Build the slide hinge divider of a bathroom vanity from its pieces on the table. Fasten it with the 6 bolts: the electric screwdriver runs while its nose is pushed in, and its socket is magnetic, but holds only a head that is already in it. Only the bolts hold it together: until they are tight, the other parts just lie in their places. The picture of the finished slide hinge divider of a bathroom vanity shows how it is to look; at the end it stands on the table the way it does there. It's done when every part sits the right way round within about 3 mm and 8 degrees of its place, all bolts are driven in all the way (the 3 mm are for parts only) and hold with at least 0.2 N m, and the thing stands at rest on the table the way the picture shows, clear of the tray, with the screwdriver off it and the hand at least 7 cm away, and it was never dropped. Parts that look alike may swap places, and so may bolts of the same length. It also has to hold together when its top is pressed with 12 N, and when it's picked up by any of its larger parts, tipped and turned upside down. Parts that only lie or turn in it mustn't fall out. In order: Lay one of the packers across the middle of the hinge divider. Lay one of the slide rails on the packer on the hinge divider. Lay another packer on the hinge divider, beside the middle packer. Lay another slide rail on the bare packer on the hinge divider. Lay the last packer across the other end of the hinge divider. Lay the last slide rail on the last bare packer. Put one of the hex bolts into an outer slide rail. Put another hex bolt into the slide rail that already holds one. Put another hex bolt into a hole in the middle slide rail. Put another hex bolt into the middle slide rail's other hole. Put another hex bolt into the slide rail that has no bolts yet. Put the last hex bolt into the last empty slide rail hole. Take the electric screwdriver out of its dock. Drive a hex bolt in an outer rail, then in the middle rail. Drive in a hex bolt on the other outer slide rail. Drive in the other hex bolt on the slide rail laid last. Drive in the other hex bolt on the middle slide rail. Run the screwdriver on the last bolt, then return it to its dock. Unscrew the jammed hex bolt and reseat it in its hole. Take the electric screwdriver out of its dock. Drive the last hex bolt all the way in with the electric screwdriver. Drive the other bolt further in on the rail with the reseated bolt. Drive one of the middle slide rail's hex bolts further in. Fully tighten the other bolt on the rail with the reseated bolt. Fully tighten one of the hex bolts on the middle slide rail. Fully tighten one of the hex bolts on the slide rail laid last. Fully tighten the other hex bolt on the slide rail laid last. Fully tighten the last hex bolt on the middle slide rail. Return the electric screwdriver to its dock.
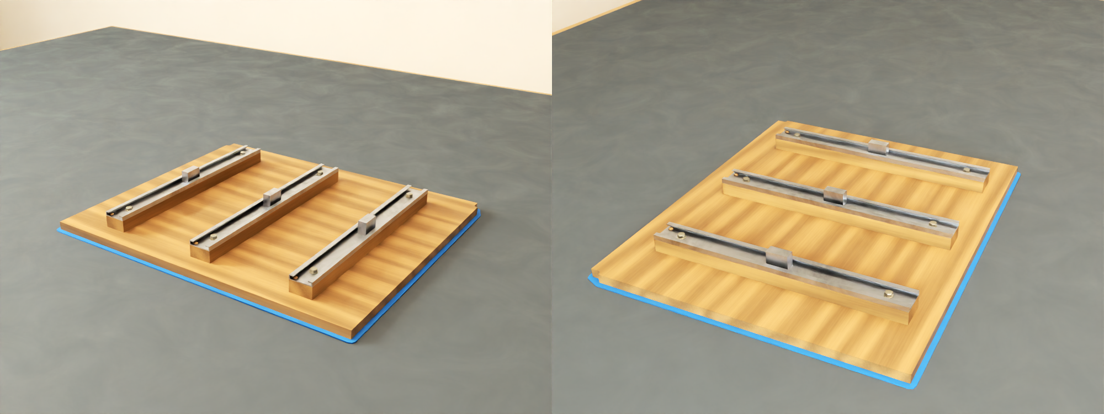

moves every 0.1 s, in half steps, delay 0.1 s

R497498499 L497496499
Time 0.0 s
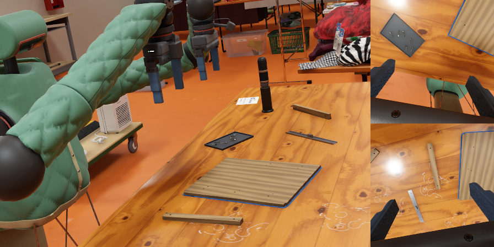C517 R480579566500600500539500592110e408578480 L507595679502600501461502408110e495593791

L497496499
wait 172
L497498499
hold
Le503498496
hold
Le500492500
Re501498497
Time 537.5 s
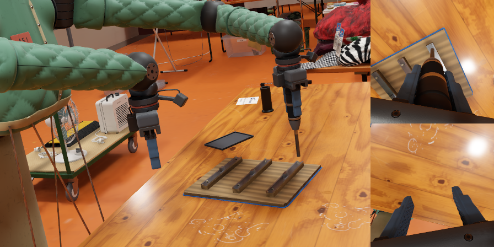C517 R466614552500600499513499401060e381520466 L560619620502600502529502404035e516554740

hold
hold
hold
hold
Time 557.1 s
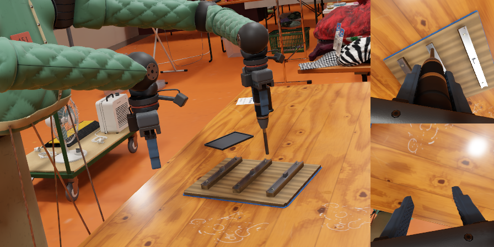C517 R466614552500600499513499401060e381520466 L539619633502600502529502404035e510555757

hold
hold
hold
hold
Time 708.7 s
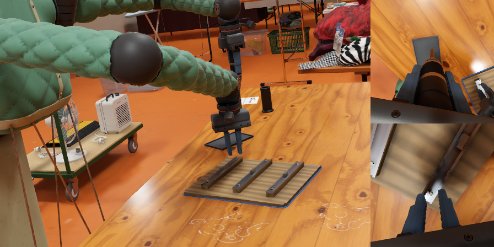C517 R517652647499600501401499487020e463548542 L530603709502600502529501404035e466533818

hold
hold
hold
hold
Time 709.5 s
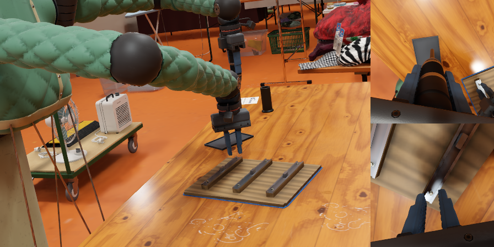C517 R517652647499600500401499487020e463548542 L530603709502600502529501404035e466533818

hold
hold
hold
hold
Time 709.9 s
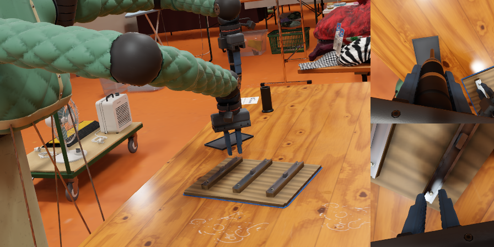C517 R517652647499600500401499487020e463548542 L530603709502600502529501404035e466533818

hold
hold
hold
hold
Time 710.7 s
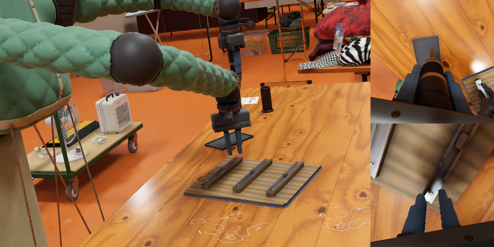C517 R517652647499600500401499487020e463548542 L530603709502600502529501404035e466533818

hold
hold
hold
hold
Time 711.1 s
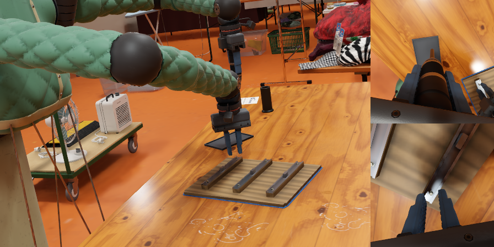C517 R517652647499600500401499487020e463548542 L530603709502600502529501404035e466533818

hold
hold
hold
hold
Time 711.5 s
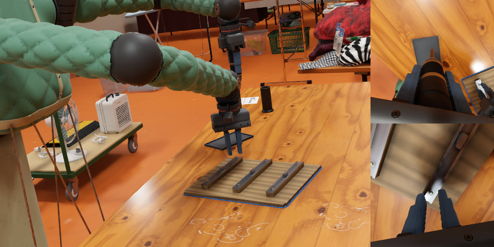C517 R517652647499600500401499487020e463548542 L530603709502600502529501404035e466533818

hold
hold
hold
hold
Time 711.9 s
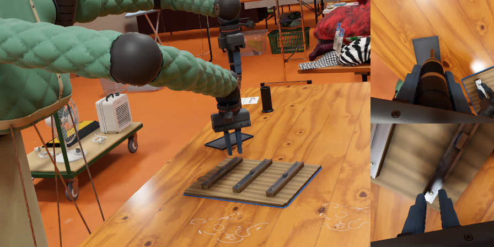C517 R517652647499600500401499487020e463548542 L530603709502600502529501404035e466533818

hold
hold
hold
hold
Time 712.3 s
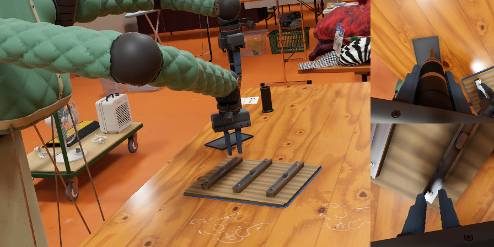C517 R517652647499600500401499487020e463548542 L530603709502600502529501404035e466533818

hold
hold
hold
hold
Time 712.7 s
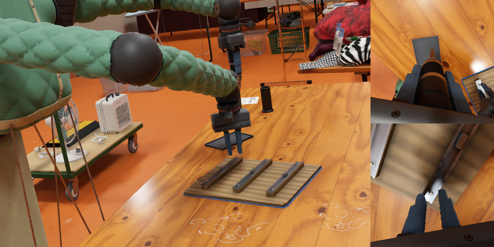C517 R517652647499600500401499487020e463548542 L530603709502600502529501404035e466533818

hold
hold
hold
hold
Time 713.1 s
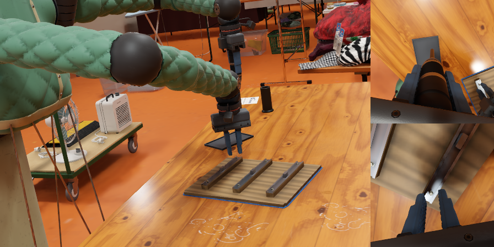C517 R517652647499600500401499487020e463548542 L530603709502600502529501404035e466533818

hold
hold
hold
hold
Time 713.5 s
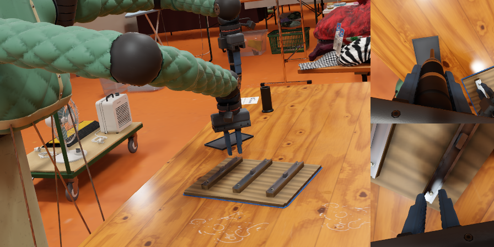C517 R517652647499600500401499487020e463548542 L530603709502600502529501404035e466533818

hold
hold
hold
hold
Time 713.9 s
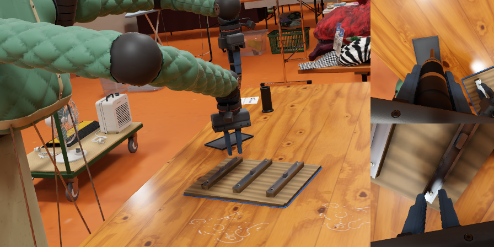C517 R517652647499600500401499487020e463548542 L530603709502600502529501404035e466533818

hold
hold
hold
hold
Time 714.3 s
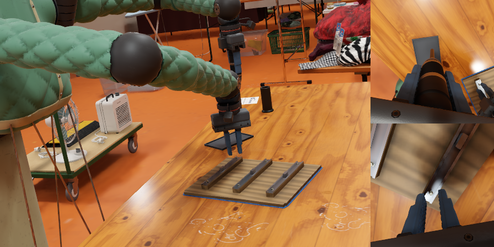C517 R517652647499600500401499487020e463548542 L530603709502600502529501404035e466533818

hold
hold
hold
hold
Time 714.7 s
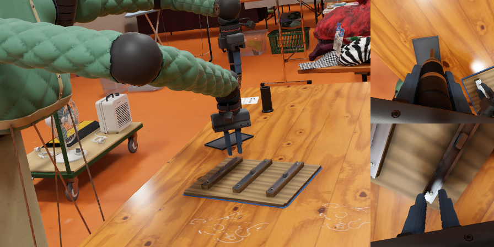C517 R517652647499600500401499487020e463548542 L530603709502600502529501404035e466533818

hold
hold
hold
hold
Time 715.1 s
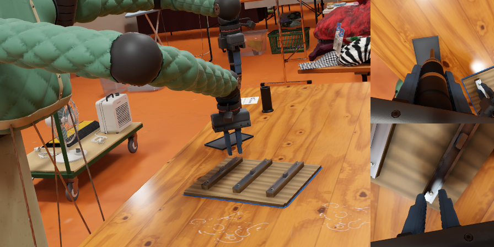C517 R517652647499600500401499487020e463548542 L530603709502600502529501404035e466533818

hold
hold
hold
hold
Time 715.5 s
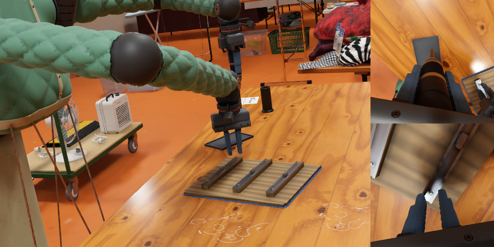C517 R517652647499600500401499487020e463548542 L530603709502600502529501404035e466533818

hold
hold
hold
hold
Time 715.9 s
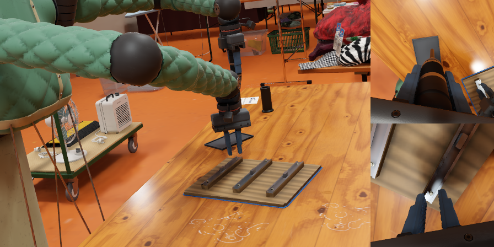C517 R517652647499600500401499487020e463548542 L530603709502600502529501404035e466533818

hold
hold
R497498499500500500494
R497500499500490500500
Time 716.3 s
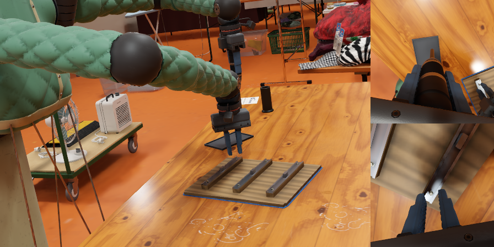C517 R517652647499600500401499487020e463548542 L530603709502600502529501404035e466533818

R497502499500476500500
R497504499499470498500
R497504499499468498500
R497506499500474500500
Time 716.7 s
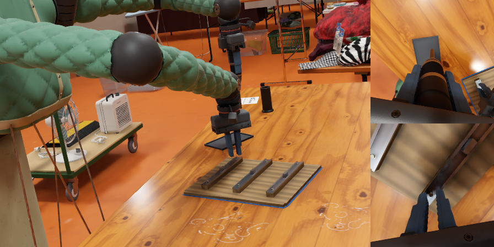C517 R517653647500600500405499468014e464548543 L530603709502600502529501404035e466533818

R500506500502484499500
R500504500502492499500
R499500498
hold
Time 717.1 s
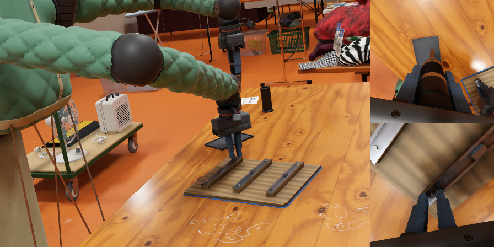C517 R518655648500600500408500460014e463549543 L530603709502600502529501404035e466533818

R497496499500500500493
R497496499
hold
hold
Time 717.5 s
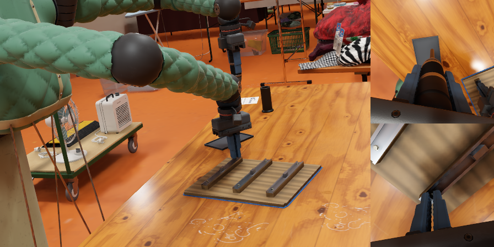C517 R518655648499600500408500460005e463549543 L530603709502600502529501404035e466533818

hold
hold
R497500499
hold
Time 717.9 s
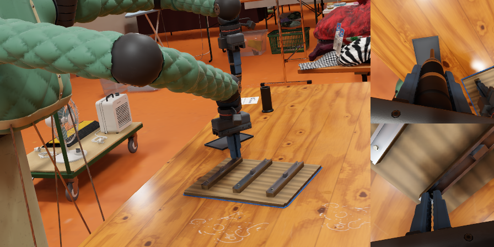C517 R518655648500600500408500460005e463549543 L530603709502600502529501404035e466533818

R496500500
R496502500
hold
hold
hold
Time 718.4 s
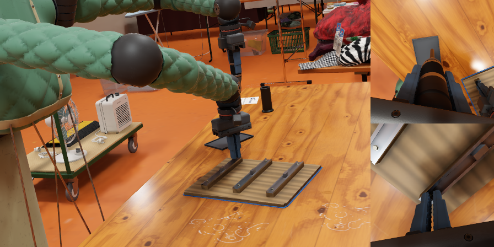C517 R518655648500600500408500460005e463549543 L530603709502600502529501404035e466533818

hold
hold
hold
hold
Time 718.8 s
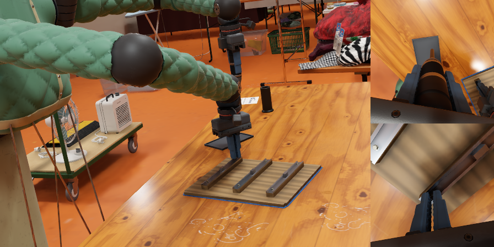C517 R518655648500600500408500460005e463549543 L530603709502600502529501404035e466533818

hold
hold
hold
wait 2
R497504499500500500494
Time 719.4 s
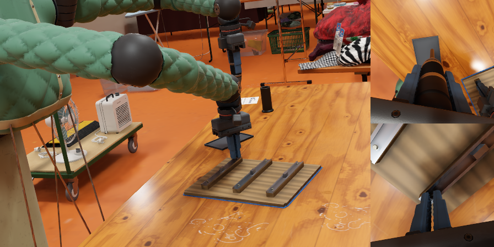C517 R518655648500600500408500460006e463549543 L530603709502600502529501404035e466533818

hold
hold
hold
hold
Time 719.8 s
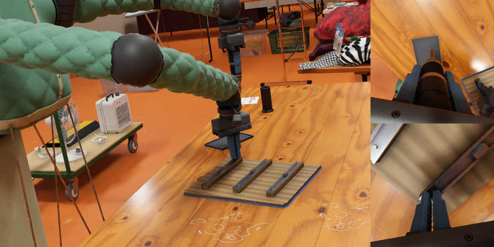C517 R518655648499600500408500460005e464549543 L530603709502600502529501404035e466533818

hold
hold
hold
hold
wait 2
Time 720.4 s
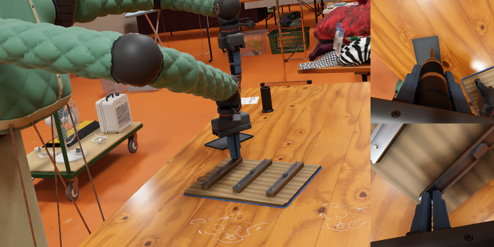C517 R518655648500600500408500460005e464549544 L530603709502600502529501404035e466533818

hold
hold
hold
hold
hold
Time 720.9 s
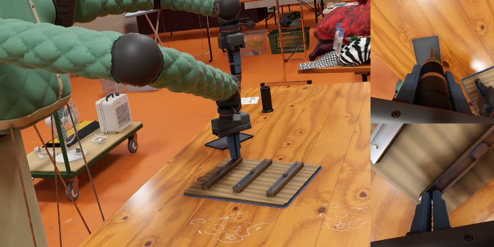C517 R518655648499600500408499460005e464549544 L529603709502600502529501404035e466533818

hold
hold
hold
hold
hold
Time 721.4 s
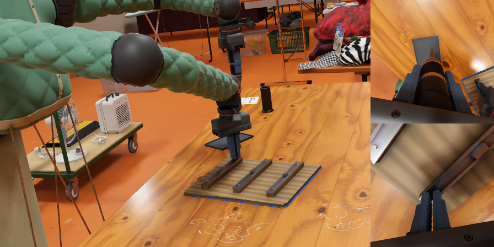C517 R518655648500600500408500460005e464549544 L530603709502600502529501404035e466533818

hold
hold
hold
hold
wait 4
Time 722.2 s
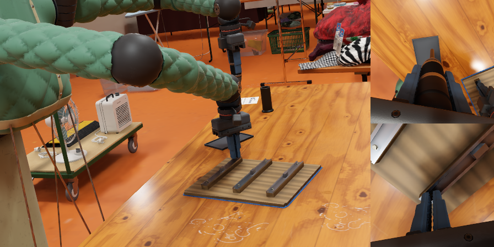C517 R517655648499600500408499460005e464549544 L530603709502600502529501404035e466533818

hold
hold
hold
hold
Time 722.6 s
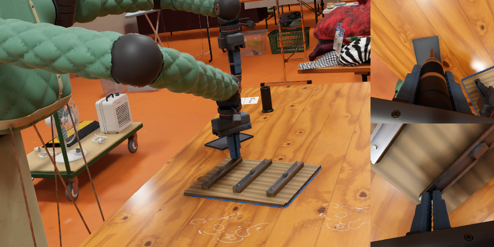C517 R518655648500600500408500460005e464549544 L530603709502600502529501404035e466533818

hold
hold
hold
hold
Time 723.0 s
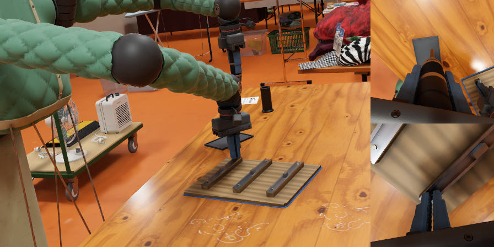C517 R518655648500600500408500460005e464549543 L530603709502600502529501404035e466533818

hold
hold
hold
hold
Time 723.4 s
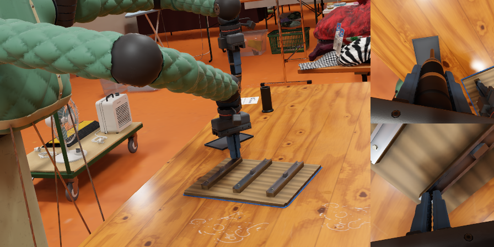C517 R517655648500600500408500460005e464549543 L529603709502600502529501404035e466533818

hold
hold
hold
hold
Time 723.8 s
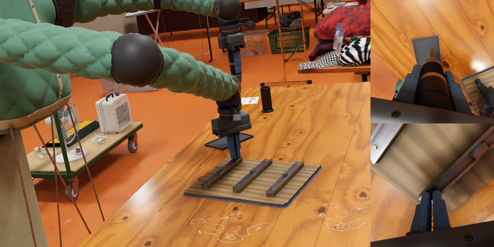C517 R517655648500600500408500460005e464549544 L530603709502600502529501404035e466533818

hold
hold
hold
hold
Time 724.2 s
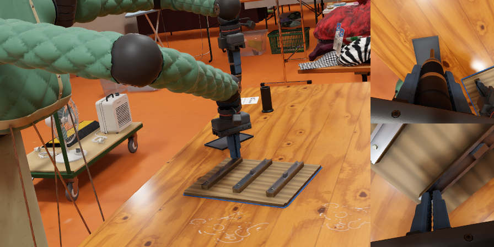C517 R518655648499600500408499460005e464549544 L530603709502600502529501404035e466533818

hold
hold
hold
hold
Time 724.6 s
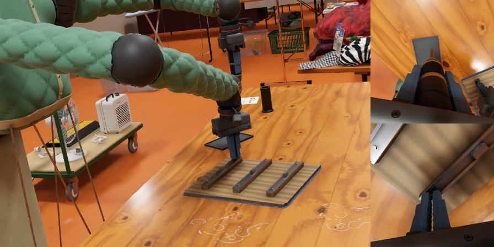C517 R517655648499600500408499460005e464549544 L530603709502600502529501404035e466533818

hold
hold
hold
R498506496
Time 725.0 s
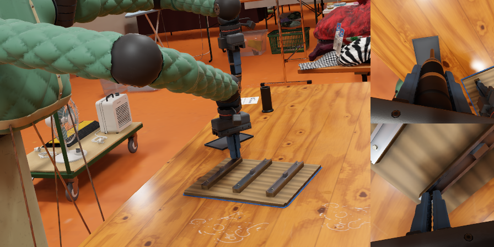C517 R517655648500600500408500460005e464549544 L530603709502600502529501404035e466533818

R498508496
R498510496
R498514496
R498516496
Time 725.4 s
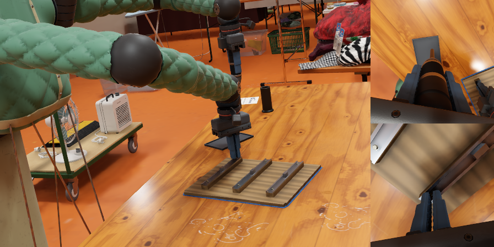C517 R517655648500600500408500460005e463549543 L529603709502600502529501404035e466533818

hold
hold
R499516498499484498500e505508515
R499516498499456498500
